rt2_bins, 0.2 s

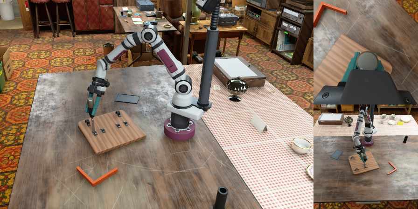R 289 -363 154, 50 0 -87, 0 -100 0, 32. Camera 1142 506 932, -74 -42 -52, -51 86 3

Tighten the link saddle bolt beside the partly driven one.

0 128 128 127 128 128 128 255
